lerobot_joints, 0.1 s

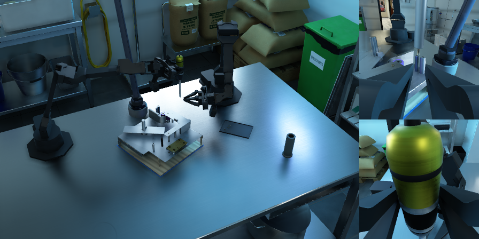R joints 70 22 65 50 34 125, 195 160 336, -12 94 -32, 99 13 1, 34. L joints 25 3 139 84 84 38, 208 179 160, -44 -89 -15, -90 44 -1, 13. Camera 1635 -504 1308, -71 32 -63, 42 91 -1
{"right_j1.pos": 70.0, "right_j2.pos": 21.9, "right_j3.pos": 65.1, "right_j4.pos": 50.4, "right_j5.pos": 34.3, "right_j6.pos": 125.3, "right_grip.pos": 52, "left_j1.pos": 24.9, "left_j2.pos": 3.0, "left_j3.pos": 138.6, "left_j4.pos": 83.7, "left_j5.pos": 84.3, "left_j6.pos": 38.0, "left_grip.pos": 19}

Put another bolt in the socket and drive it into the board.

{"right_j1.pos": 70.0, "right_j2.pos": 22.0, "right_j3.pos": 64.0, "right_j4.pos": 49.7, "right_j5.pos": 35.0, "right_j6.pos": 126.0, "right_grip.pos": 44, "left_j1.pos": 22.5, "left_j2.pos": 3.0, "left_j3.pos": 138.4, "left_j4.pos": 81.0, "left_j5.pos": 85.5, "left_j6.pos": 36.5, "left_grip.pos": 19}
